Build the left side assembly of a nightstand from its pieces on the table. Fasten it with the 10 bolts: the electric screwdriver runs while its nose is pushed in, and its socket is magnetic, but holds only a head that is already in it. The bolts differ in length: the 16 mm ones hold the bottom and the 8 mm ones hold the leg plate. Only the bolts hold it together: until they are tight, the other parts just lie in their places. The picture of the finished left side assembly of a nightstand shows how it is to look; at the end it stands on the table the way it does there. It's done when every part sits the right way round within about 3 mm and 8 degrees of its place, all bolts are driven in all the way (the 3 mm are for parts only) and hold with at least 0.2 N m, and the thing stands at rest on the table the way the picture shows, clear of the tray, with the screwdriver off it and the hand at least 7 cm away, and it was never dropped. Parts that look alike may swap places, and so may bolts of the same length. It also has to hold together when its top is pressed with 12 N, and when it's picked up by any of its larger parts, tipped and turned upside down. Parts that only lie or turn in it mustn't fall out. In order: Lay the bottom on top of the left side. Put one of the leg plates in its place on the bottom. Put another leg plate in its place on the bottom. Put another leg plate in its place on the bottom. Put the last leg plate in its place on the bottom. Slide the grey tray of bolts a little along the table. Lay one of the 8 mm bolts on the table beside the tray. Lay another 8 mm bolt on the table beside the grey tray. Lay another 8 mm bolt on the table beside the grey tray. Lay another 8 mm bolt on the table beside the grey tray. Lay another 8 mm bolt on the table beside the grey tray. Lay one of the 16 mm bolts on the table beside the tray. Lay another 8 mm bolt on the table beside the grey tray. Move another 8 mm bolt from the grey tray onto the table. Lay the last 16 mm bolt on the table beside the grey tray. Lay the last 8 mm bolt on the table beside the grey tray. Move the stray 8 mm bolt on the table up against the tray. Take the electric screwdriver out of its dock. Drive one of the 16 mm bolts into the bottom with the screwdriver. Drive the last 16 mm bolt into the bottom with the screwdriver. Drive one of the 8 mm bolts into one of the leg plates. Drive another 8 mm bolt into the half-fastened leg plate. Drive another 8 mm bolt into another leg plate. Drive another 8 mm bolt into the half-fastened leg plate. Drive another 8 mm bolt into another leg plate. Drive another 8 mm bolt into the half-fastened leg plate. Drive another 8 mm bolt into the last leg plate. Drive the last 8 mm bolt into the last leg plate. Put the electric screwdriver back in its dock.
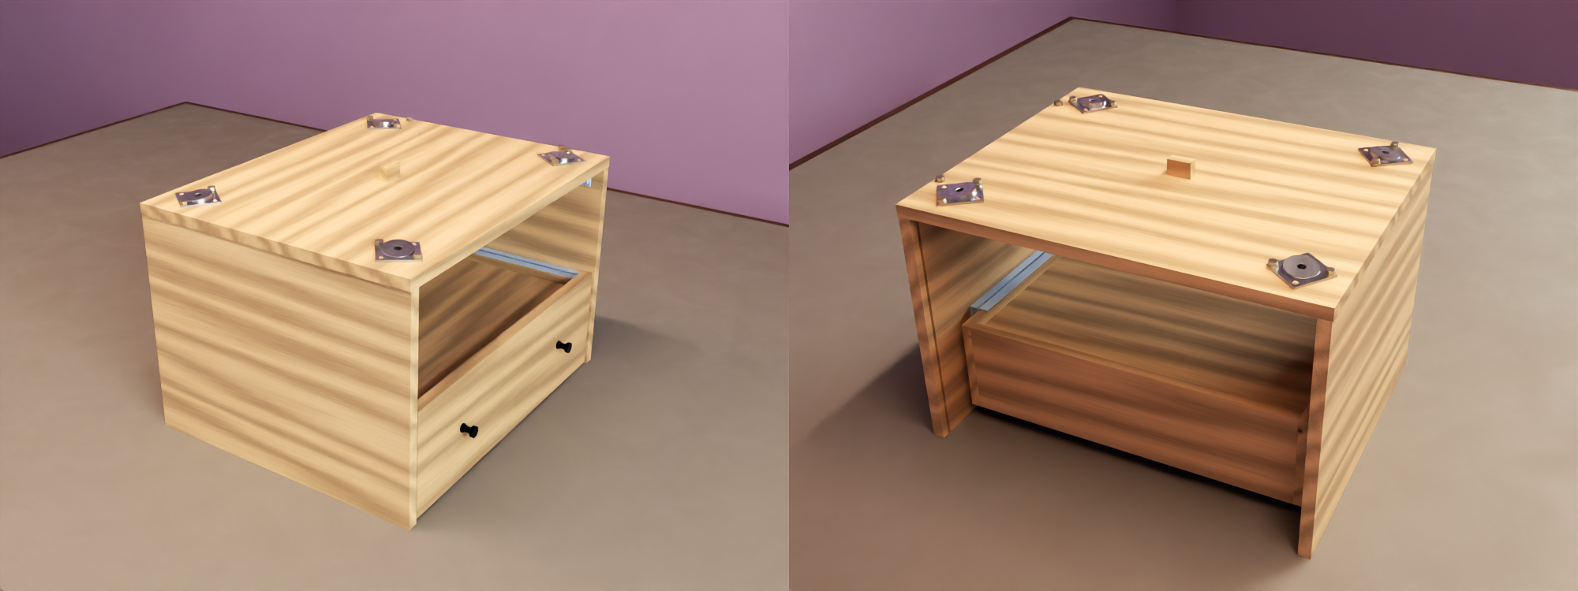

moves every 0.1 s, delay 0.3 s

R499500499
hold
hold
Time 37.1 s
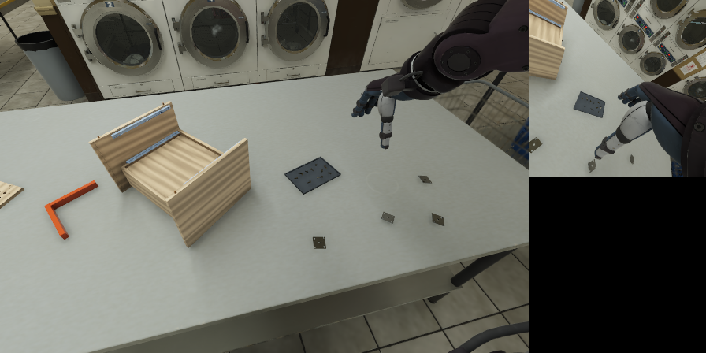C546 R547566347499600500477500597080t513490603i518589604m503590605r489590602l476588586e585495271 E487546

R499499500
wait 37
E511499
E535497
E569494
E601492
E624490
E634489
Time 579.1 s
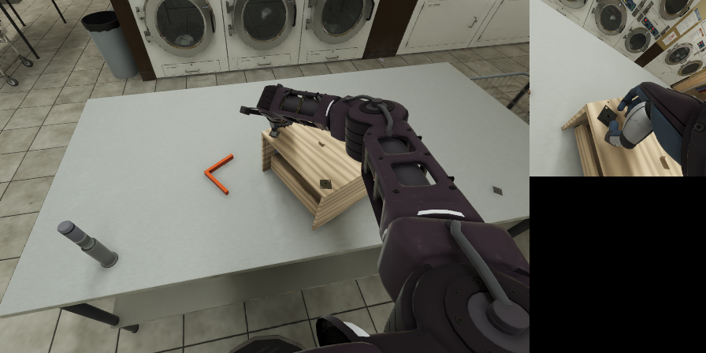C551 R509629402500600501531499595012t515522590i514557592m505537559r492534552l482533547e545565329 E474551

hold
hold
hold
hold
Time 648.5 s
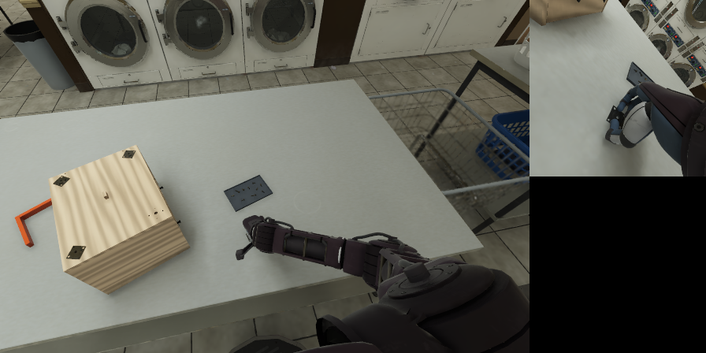C551 R488682337499600500458500591008t515525590i515555591m506536559r491534553l483533547e557613291 E474551

Rr500500498
Rm500500498r500501498l500500498
Rm500501498r500501498
R499502499r500501498l500501499
Rl500501499
R499503499m500501499r500501499
Rr500501499l500501499
hold
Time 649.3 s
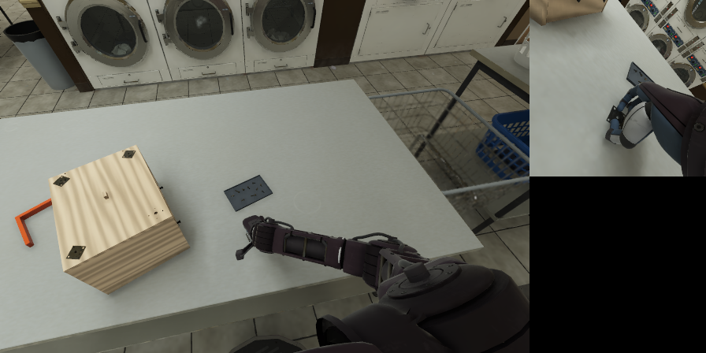C551 R488682337499600500458500591008t515525590i515555591m506537553r492535548l482534544e557613291 E474551

hold
R499503499500500500500
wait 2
Re489520467
hold
R501501498t501509497i501491497
R500496499
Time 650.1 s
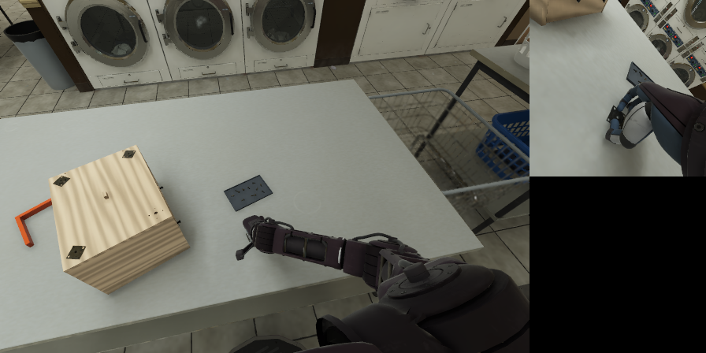C551 R488682337499600500458499591009t515525590i515554591m506538553r492536547l482535542e557613291 E474551

R500492500t500505498i500496500
R499490499t500505498i500497500
R498491499t500506498i500496500
Rt501506498i501496500
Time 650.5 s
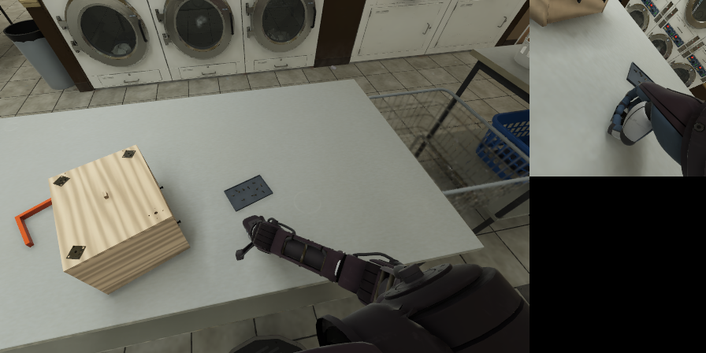C551 R488681337499600500458500591000t516533588i517545587m506538553r492536547l482535542e554618282 E474551

Rt501507497i501495499
Rt501507497i501494498
Rt501508496
Ri501493497
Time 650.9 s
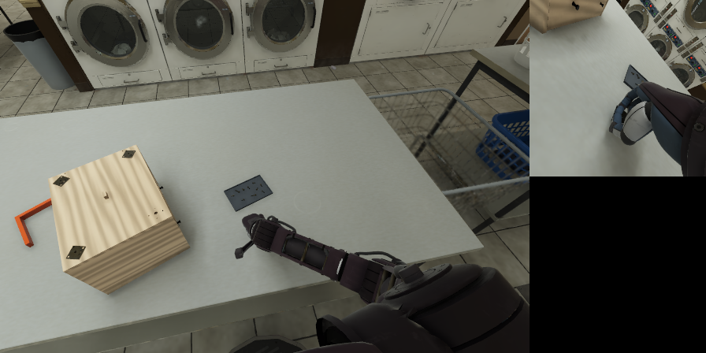C551 R488678337499600500458500591000t515535589i517544589m506538553r492536547l482535542e555617283 E474551

hold
Rt501509495
R500497500t501508495
R503489501t500503498i500499499m500500502r500500501l501499502
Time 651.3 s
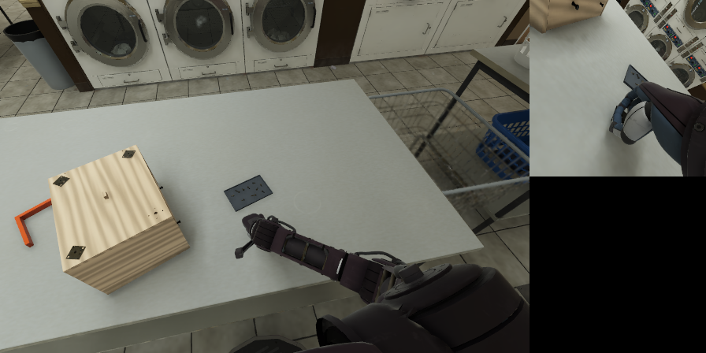C551 R488678337499600500458500591000t515535589i516543590m506538553r492536547l482535542e555617283 E474551

R505483502t500494501i499507501m500499506r500498506l501499503
R503487501t499487501i498513501m500497507r500498505l501498506
Rt499487501m499499506r500499503l500499503
Rt500489501m499500504r500500502
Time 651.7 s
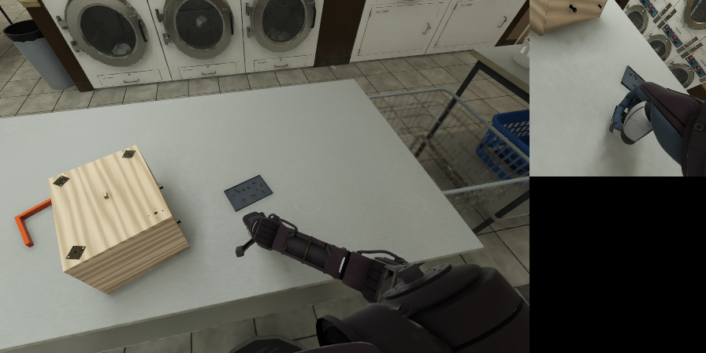C551 R489676337499600500458499591000t515535589i516544590m506538554r492536548l482535543e557617283 E474551

Rm500501503l500500501
Rt500496500r500500502
Rr500500502
Rt500500499l500500501
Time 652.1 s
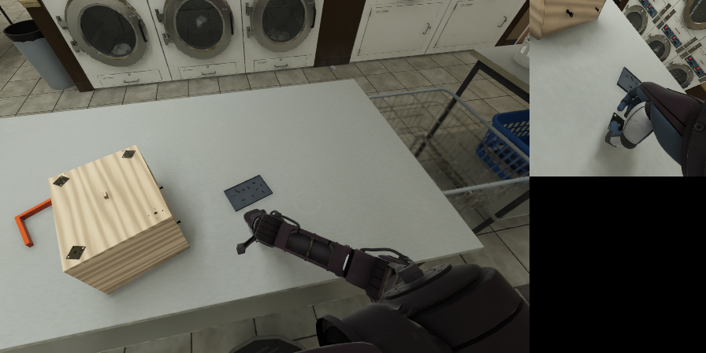C551 R489673337499600500458500591013t514521591i514556591m505536561r492534553l482533547e558616284 E474551

R500501500t500501499r500500501l500500501
R500503500t500502499l500500501
R500504500t500502499
R499504499t500502499
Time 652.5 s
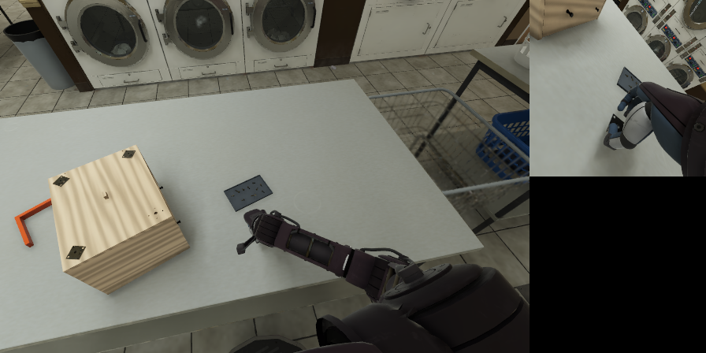C551 R489673337499600500458500591015t514519590i514557591m505537562r492534555l482533549e558616284 E474551

R500503499
R500503499t500502500
R500503500
R499504500t500501501
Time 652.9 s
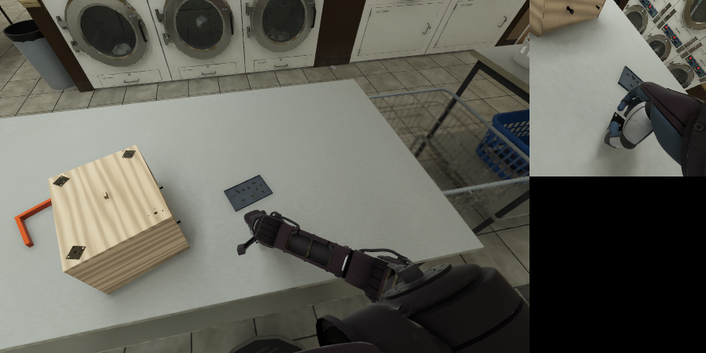C551 R489675337499600500458500591013t514521589i514557591m505537562r492534555l482533549e558616283 E474551

R499503500
R499503500t500500501
R500503500
R500503500
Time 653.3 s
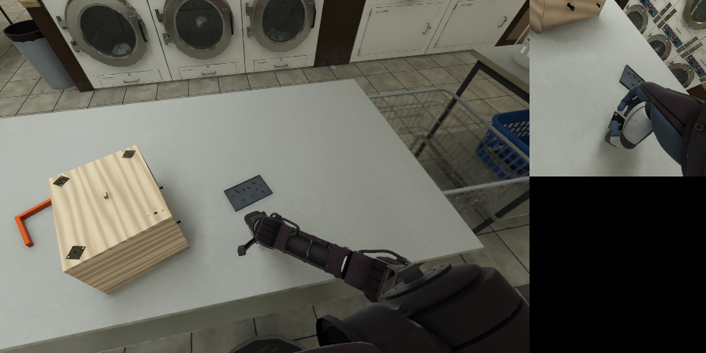C551 R490677337499600500458500591011t514522590i514557591m505537562r492534555l482533549e557616283 E474551

R499503500
R499503499
R499503499
R499503499
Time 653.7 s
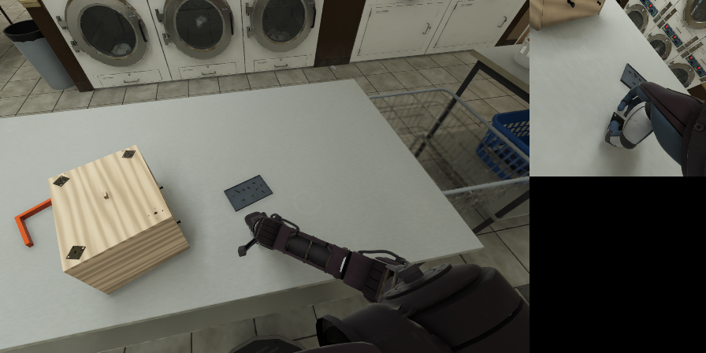C551 R490678338499600500458500591012t514522591i514557591m505537562r492534555l482533549e557617283 E474551

R499503500
R499504500
R499504499
R500504499
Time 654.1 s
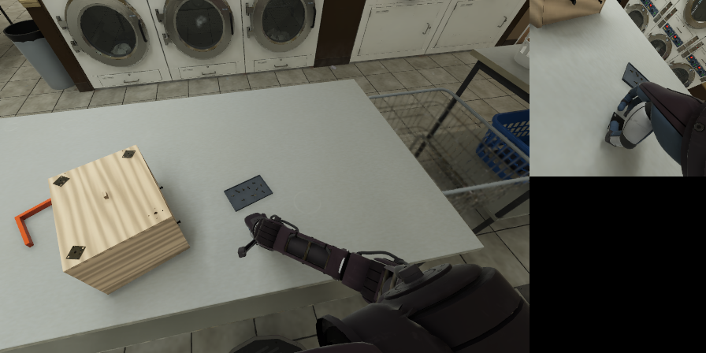C551 R490679338499600500458500591012t514522591i514557591m505537562r492534555l482533549e556617283 E474551

R500503499t500499500
R500503500
R500503500
R499500500
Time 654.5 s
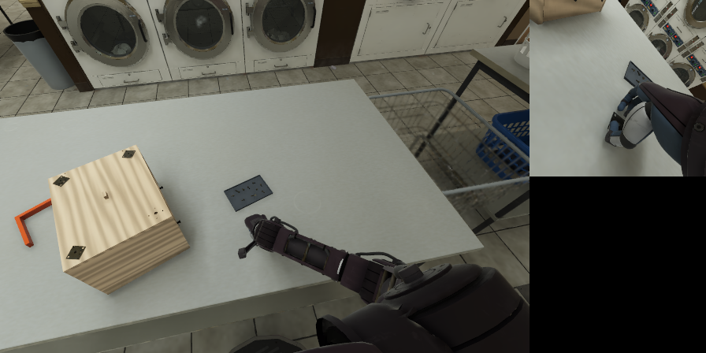C551 R490681337499600500458500591012t514522591i514557591m505537562r492534555l482533550e556617282 E474551

hold
hold
hold
R500500499t500501500
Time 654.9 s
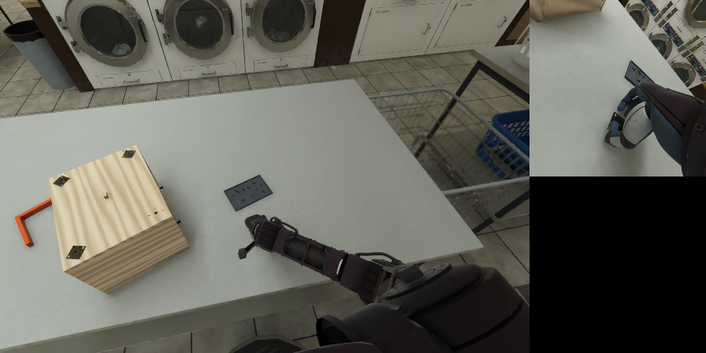C551 R490682338499600500458500591012t514522590i514557591m505537562r492534555l482533549e555618282 E474551

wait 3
Rt500499500i500501500
R499501500
R499502500
R499503500t499499501
R500503499
R501502497
R502502496
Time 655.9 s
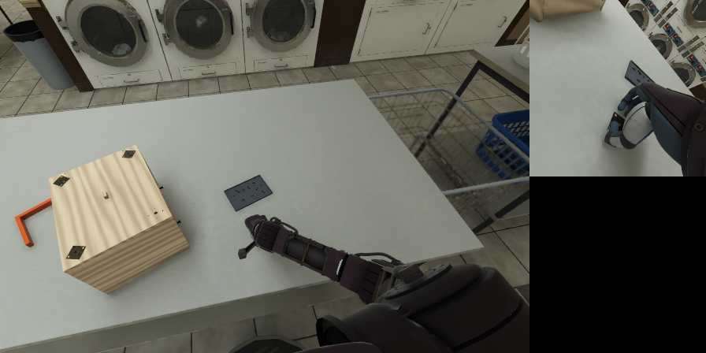C551 R490682338499600500458500591013t514522590i514557591m505537563r492534555l482533549e555618282 E474551

R502502494t500497502
R503503493
R503503493t500496502
R502503493t500495502
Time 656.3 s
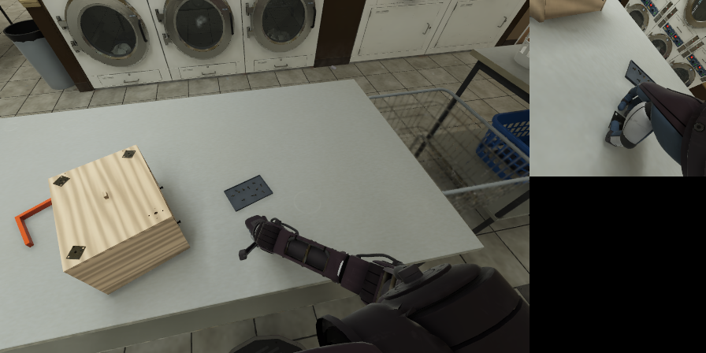C551 R490682337499600500458499591011t514523590i514558591m505537563r492534555l482533550e556618282 E474551

R502503493t500494502
R503503493
R503503493i499500500
R502503493t500502500i500496499m500500499
